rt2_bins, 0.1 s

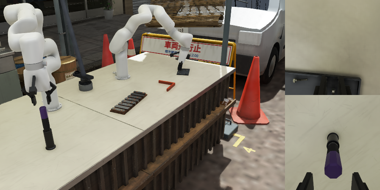R 435 -587 257, 0 0 -100, -68 -73 0, 54. L 355 724 36, -19 -11 -97, -52 85 0, 15. Camera 1492 -1143 757, -58 70 -41, 78 63 -3

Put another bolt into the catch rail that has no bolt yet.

0 128 128 128 128 128 128 101 128 128 126 128 128 128 212
